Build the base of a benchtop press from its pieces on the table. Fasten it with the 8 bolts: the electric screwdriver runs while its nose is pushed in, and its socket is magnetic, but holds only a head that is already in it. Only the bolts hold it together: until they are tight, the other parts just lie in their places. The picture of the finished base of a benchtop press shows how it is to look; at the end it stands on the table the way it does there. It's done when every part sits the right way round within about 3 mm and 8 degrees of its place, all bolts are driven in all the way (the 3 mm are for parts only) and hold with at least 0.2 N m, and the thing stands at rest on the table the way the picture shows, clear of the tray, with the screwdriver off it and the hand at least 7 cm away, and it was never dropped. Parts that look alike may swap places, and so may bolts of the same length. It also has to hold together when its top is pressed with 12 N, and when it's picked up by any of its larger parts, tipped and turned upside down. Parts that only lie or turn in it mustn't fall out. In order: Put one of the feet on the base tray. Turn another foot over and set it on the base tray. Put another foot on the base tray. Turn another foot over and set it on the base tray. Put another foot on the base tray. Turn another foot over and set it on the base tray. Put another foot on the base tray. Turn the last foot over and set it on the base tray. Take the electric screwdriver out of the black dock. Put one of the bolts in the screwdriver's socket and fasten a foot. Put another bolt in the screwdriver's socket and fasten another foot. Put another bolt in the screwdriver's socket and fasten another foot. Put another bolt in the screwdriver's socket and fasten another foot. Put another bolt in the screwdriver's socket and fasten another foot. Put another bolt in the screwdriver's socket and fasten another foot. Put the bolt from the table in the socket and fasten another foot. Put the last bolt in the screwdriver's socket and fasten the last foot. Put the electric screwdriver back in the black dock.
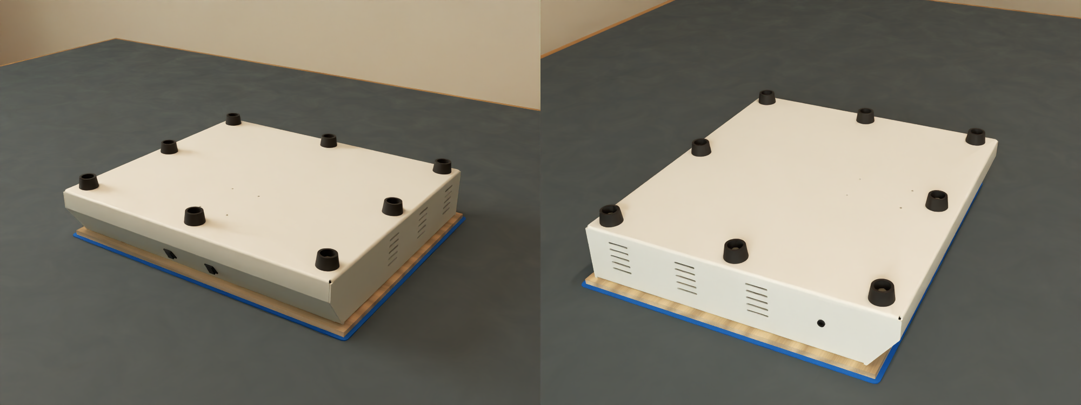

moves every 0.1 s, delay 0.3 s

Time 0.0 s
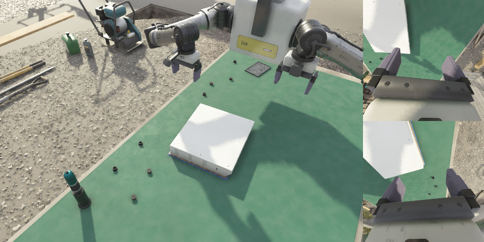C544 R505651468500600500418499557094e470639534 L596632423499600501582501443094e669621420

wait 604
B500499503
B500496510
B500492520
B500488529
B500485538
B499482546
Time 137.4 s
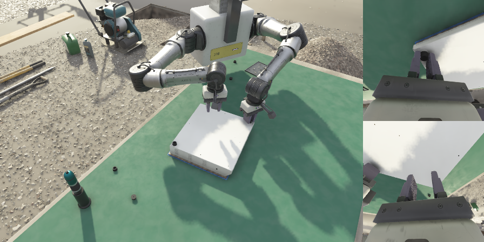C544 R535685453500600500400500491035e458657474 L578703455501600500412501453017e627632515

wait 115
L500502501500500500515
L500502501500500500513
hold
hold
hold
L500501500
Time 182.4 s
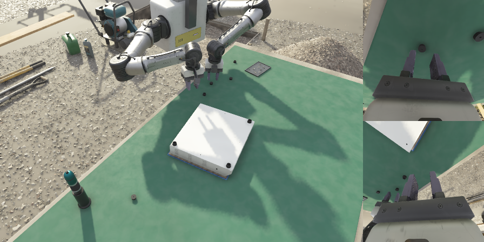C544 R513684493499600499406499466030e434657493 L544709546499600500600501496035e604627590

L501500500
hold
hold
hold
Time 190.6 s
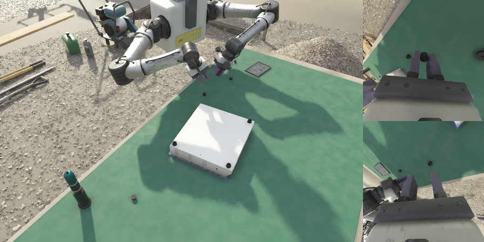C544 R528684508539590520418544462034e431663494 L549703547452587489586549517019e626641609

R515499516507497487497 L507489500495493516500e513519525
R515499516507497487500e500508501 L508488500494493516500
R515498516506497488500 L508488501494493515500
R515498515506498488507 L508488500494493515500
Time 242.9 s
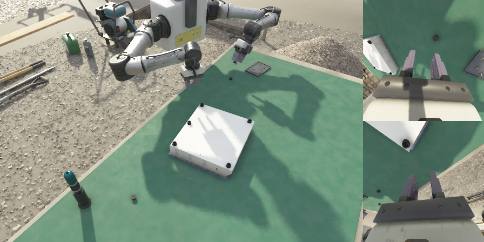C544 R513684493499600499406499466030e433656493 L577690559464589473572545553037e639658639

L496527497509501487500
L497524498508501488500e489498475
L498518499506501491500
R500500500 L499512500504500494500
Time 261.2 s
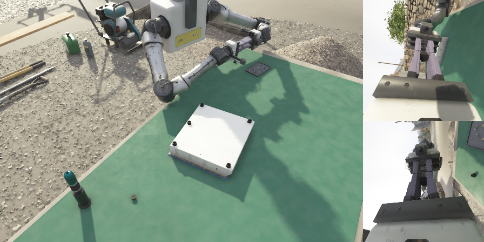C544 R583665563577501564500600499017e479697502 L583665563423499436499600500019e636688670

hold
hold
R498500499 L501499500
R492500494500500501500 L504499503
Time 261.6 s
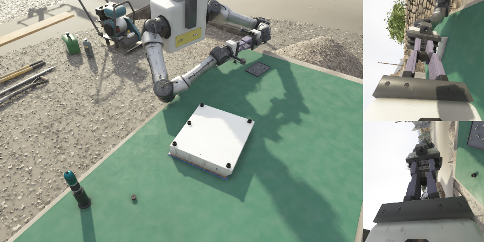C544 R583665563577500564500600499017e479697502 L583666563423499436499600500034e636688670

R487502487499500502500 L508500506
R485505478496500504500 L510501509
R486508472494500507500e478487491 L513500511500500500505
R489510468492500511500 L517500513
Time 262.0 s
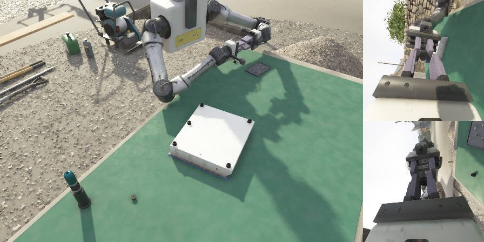C544 R582665562577501564499600500017e477697501 L584665563423499436499600500033e636688670

R492513466490500513500 L519500514500500500504e495505517
R492513464489500514500 L521500516e493509516
R491514464489500514500 L520500517e493509515
R491514464488500514500 L518500515e494508513
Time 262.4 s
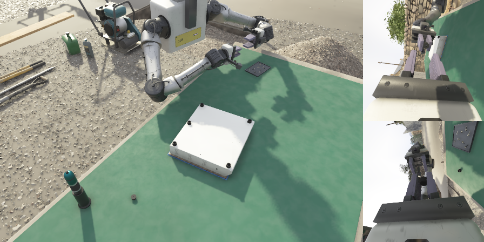C544 R576668550576514563489599491017e468692498 L589666568423499436499600500033e635687676

R491513465488500514500 L517500513
R491513464489500514500 L515500511e495504509
R491513465489501514500 L511500509
R491513465489501514500 L508500506e496507503
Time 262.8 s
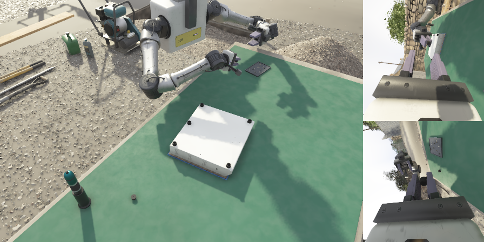C544 R573675535570540559469592474017e464683494 L598666576423500436499600500037e632691683

R490513463489500515500 L506500505
R490513463489500514500
R490512463488500514500
R490512464488500514500
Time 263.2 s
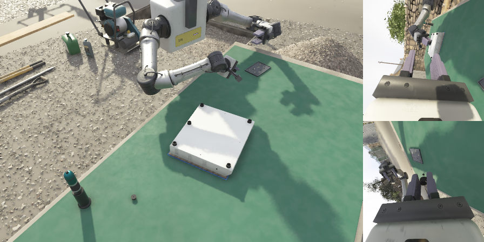C544 R569680519560563549451578460017e462675492 L603666580423500436499600500037e630692686

R491512464489501514500
R490513464489501514500
R490512463488500514500
R490511463488500514500
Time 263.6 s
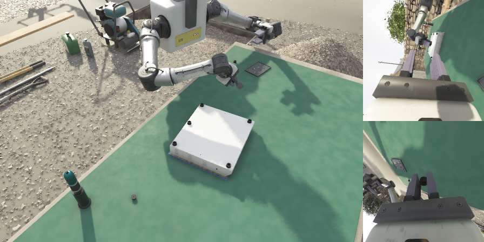C544 R564686502544582537437558448017e464668491 L604666580423500436499600500037e630693687

R490511463489500514500
R490511464489500514500e513487501
R490511466489500513500
R492509470490500511500
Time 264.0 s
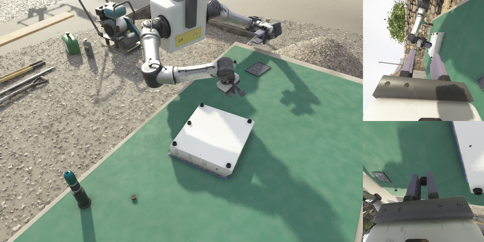C544 R560692486526594521427533441017e469663491 L604666580423500436499600500037e630693687

R493507475492500509500
R495505482494500507500
R497504488496500505500
hold
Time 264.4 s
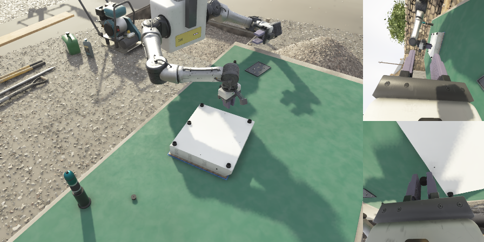C544 R556696471507600506423509437017e475659492 L604666580423500436499600500037e629693687

hold
hold
hold
hold
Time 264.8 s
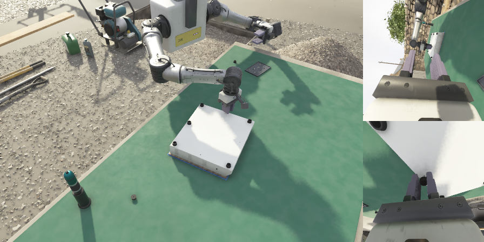C544 R554698465499600500422500437017e477658492 L604666580423500436499600500037e629693687

hold
hold
hold
hold
R500500499
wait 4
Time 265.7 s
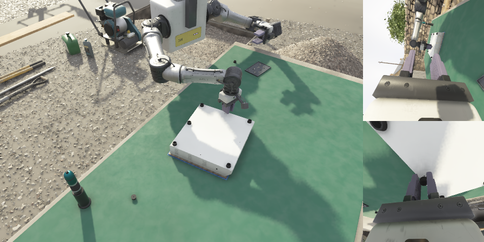C544 R554698465500600500422500437017e477658492 L604666580423500436499600500037e629693687

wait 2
R500501501
R499505502
R497510503
R497512503
R498511502
R499508501
R500505500
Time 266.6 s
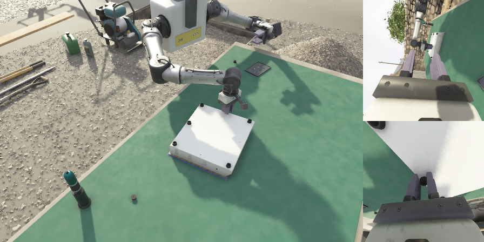C544 R554700466500600500422500437017e477659492 L604666580423500436499600500037e629693687

R501503500
hold
hold
hold
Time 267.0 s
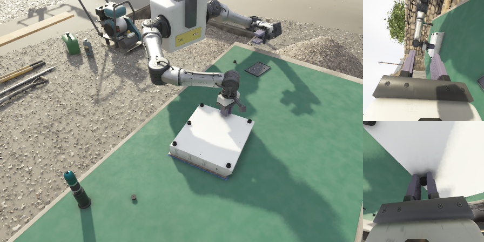C544 R553703466500600500422500437017e476661492 L604666580423500436499600500037e629693687

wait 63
R500503500
hold
hold
hold
hold
hold
hold
hold
hold
hold
hold
hold
hold
hold
hold
hold
hold
hold
hold
hold
hold
hold
hold
hold
hold
hold
hold
hold
hold
hold
hold
hold
hold
hold
hold
hold
hold
hold
hold
hold
hold
hold
R500503500500500500514
R500503500500500500513
hold
hold
hold
hold
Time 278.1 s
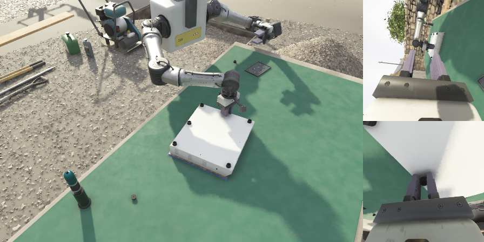C544 R554703466500600500422500437017e476661492 L604666580423500436499600500037e629693687

R500497500
R500491500
R500484500
R500479500
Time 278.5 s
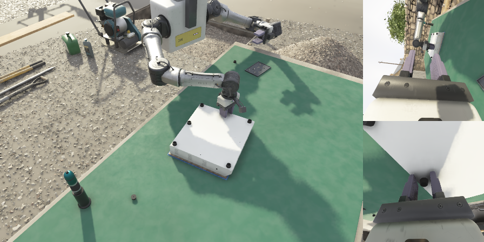C544 R554704466500600500422500437030e476661492 L604666581423500436499600500037e629693687

R500479500
R500484500e501488500
R500489500 Le500504499
Re501496500
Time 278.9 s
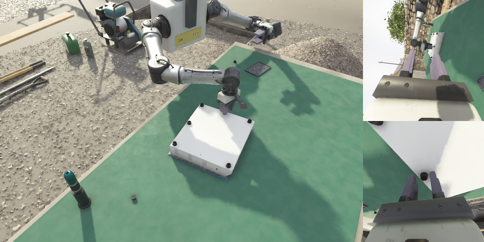C544 R553698466500600500422500437030e476659492 L604666580423500436499600500037e629693687

Le502505498
Re500496500
Le502504499
Re500497500
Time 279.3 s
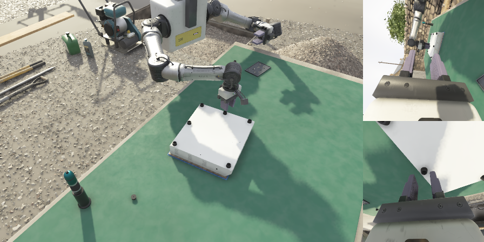C544 R553693466500600500422500437030e476656492 L604666580423500436499600500037e629693687

Le502504499
Re500496500
Le502504499
Re500497500
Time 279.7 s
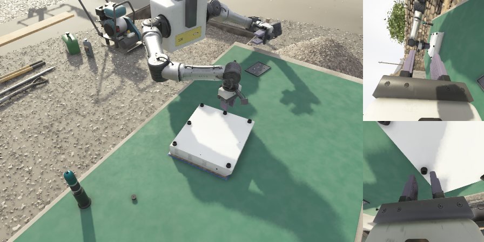C544 R553693466500600500422500437030e476656492 L604666580423500436499600500037e629693687

Le502504499
Re500496500
Le502504499
Re500497500
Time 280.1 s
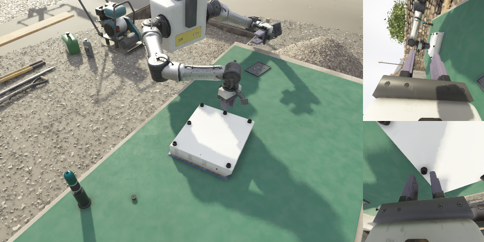C544 R553693466500600500422500437030e476656492 L604666580423500436499600500037e629693687

Le502504499
Re500496500
Le502504499
Re500496500
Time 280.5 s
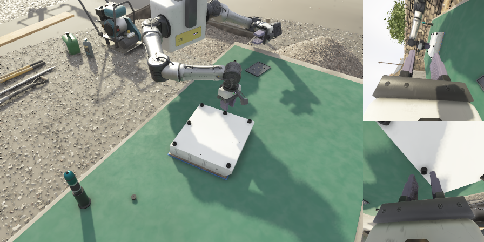C544 R553693466500600500422500437030e476656492 L604666580423500436499600500037e629693687

Le502504499
Re500497500
Le502504499
Re500496500
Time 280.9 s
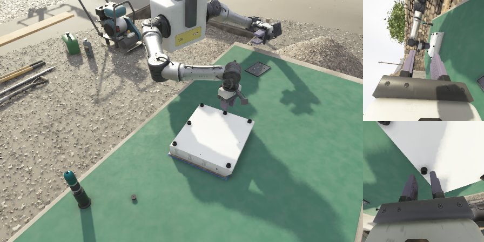C544 R553693466500600500422500437030e476656492 L604666580423500436499600500037e629693687

Le502504499
Re500497500
Le502504499
Re500496500
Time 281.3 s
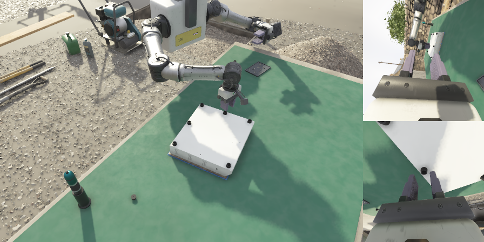C544 R553693466500600500422500437030e476656492 L604666580423500436499600500037e629693687

B500500501
B500500510
B500500527
B500500544
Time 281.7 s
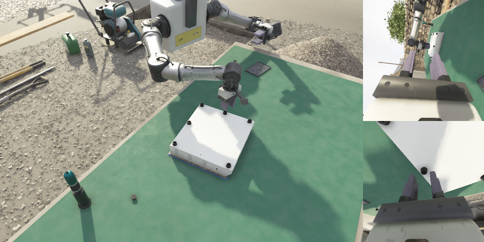C544 R553693466500600500422500437030e476656492 L604666580423500436499600500037e629693687

B500500555
B500500560
B500500557
B500500547
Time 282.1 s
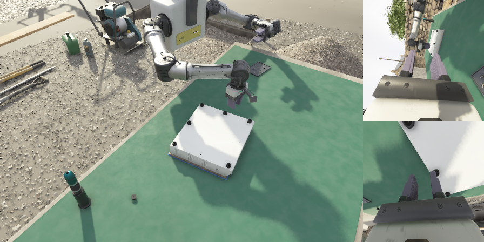C544 R565693471500600500427500431030e486655491 L607666588428499430499600500037e624692697

B500500531
B500500513
hold
hold
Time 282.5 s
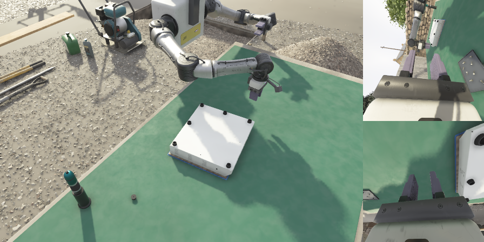C544 R591693485500600500440500420030e510655491 L613666608441500419499600500037e611692717

hold
hold
hold
hold
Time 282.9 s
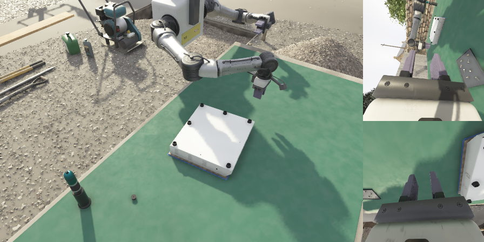C544 R594693487500600500442500419030e513655491 L613666610443499418499600500037e609692720

hold
hold
hold
hold
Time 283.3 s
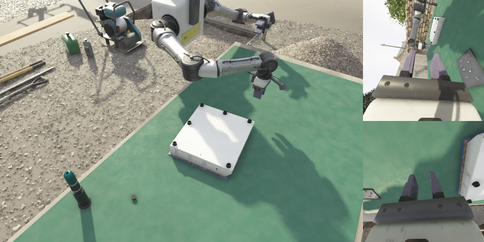C544 R594693487500600500442500419030e513655491 L613666611443500418499600500037e609692720

hold
hold
hold
hold
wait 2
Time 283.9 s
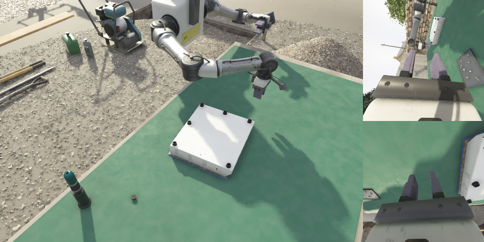C544 R594693487500600500442500419030e513655491 L613666611443500418499600500037e609692720

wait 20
R500500501500500500505
R500501508 L501498501503499498500
R499503517500499500500 L503496501506498496500
R500505528 L506493502509498494500
R500506535500498500500 L507492503511497493500
R499507541 L508491504513496491500
R498508546500498500500 L507491504515496491500
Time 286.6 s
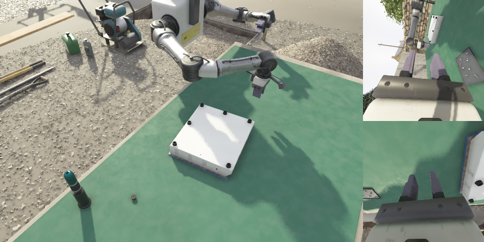C544 R594693491500600500442500418030e513656491 L614665611444505417502600504037e610689721

R498508548501498500500 L508492504516496491500
R499508548501498500500e509503505 L508494504516496490500
R499508548500498500504 L508497504516496490500
R499507548500497500500 L508499504516496491500
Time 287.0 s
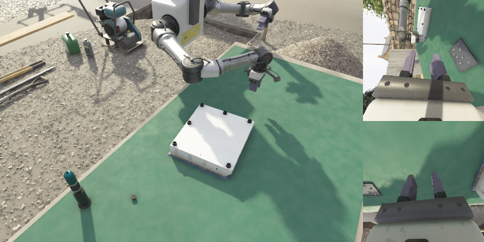C544 R593696508500600499444499417035e513659492 L617661612450528418513596524037e614678722

R498509549 L509501505516496492500
R498508549501498500497 L509502506516497492500
R498508549501497500500 L508503506516497492500
R498508549 L508503506516496492500
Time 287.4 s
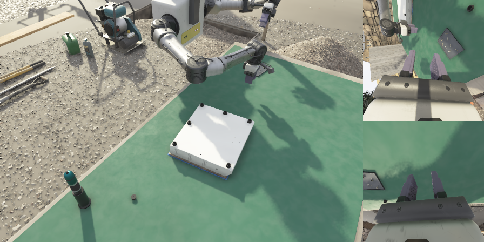C544 R592700530500600499447499415039e518661495 L620660614461553425524585548037e617670719

R498508548500498500500e523504516 L508502506516496492500
R498508548500498501500 L508503506517496492500e509491485
R498508547500498501500 L508506506517496493500
R499508548500498500500 L509510507517496493500
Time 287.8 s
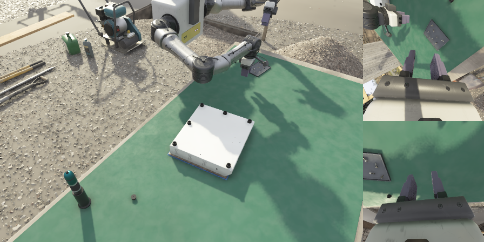C544 R591703551500600500450500413036e527664501 L624661617472574439529567568037e620665715

R499510548501497500500 L508518507517496493500
R498508549501497500500 L508521507517496493500
R498508548500498500500 L508525507517496494500
R499507546500498500500 L508527508517496494500e503497493
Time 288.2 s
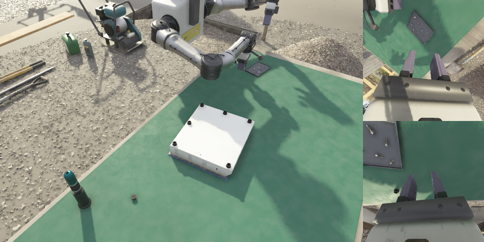C544 R590707572500600499453499412036e537666510 L628664620484590459530544584037e624662709

R499506540 L507526507515497495500e502493496
R498505534500498500500 L506523506513497496500e501492497
R499504525 L504519504510498497500
R499504516 L502514503507499498500e501496499
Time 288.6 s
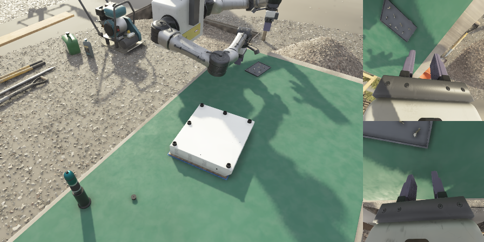C544 R589711593500600499456499410036e547670523 L631674623495598483528518594037e626661705

R499502508 L501507502
hold
hold
hold
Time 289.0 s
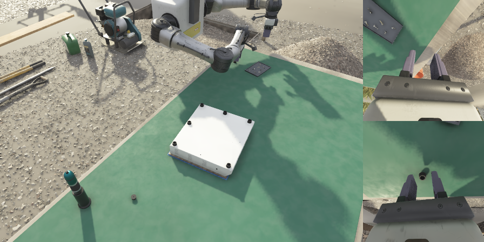C544 R588713605499600499457499410036e552671532 L633683625499600499525501597037e626659704

hold
hold
hold
hold
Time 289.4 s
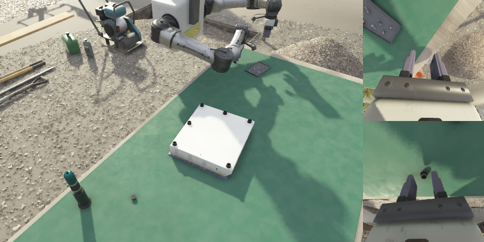C544 R588713605500600499457499409036e552671532 L634683626499600499525501597037e626658704

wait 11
R500504500
R500511501
R500515501
R500514501
R500509500
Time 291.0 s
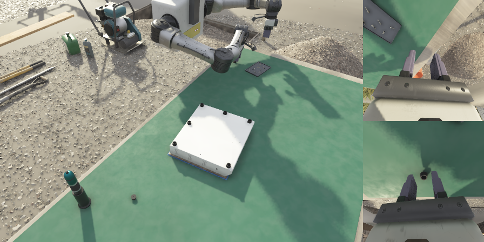C544 R588714605500600499457499409036e552671532 L634683626499600499525501597037e626658704

hold
hold
R500500500500500500464
hold
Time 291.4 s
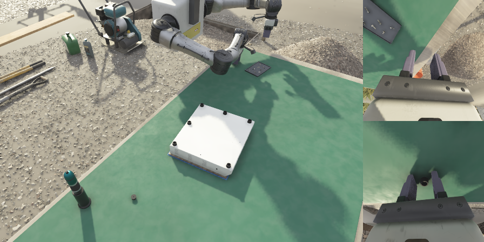C544 R588719606500600499458499409036e552674533 L633683626499600499525501597037e626658704

hold
hold
hold
hold
R501499500
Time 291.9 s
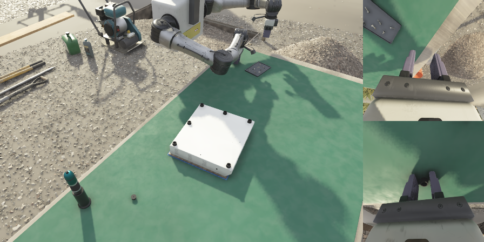C544 R588719606500600499457499409024e552674533 L634683626499600499525501597037e626658704

R501493500
R500486500
R500479500
R500473500
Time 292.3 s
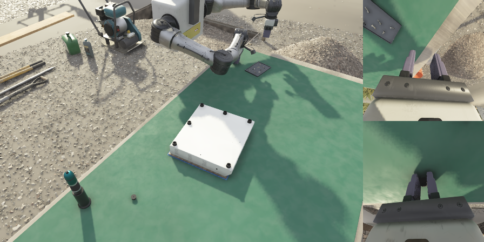C544 R588719606500600499457499409018e552674533 L634683626499600499525501597037e626658704

R500467500
R500463500
R500466500
R500472500
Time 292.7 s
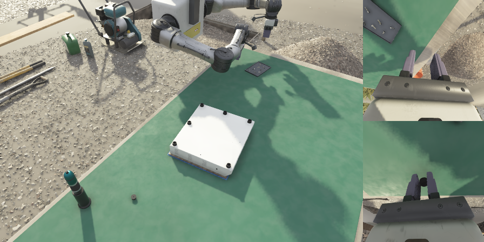C544 R588710606500600499458499409018e553670532 L634683626499600499525501597037e626658704

R500479500e502483499
R500485500e501482499 Le500500500
R500492500
L500500499500500499500
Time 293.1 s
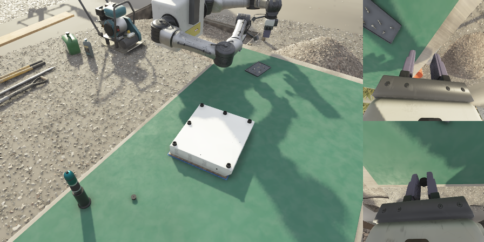C544 R588696606500600499458499409018e554662532 L634683626499600499525501597037e626658704

hold
R500500500
hold
hold
